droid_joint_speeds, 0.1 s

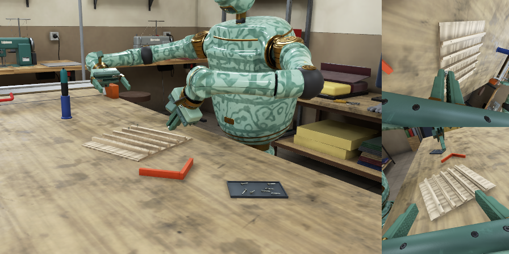R joints 75 66 -64 83 -62 90 -113, 533 -277 166, 0 92 -40, 100 0 0, 110. L joints 86 54 -76 95 -88 74 15, 556 178 119, 6 -67 -74, 5 -74 67, 6. Torso joints 213. Base. Camera 1206 1175 439, -57 -78 -26, -81 58 2

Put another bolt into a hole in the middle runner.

[0.00, 0.00, 0.00, 0.00, 0.00, 0.00, 0.00, 0.00, -0.06, -0.49, 0.02, -0.02, -0.15, -0.31, -0.39, 1.00, 0.000, 0.000, 0.000, 0.00]
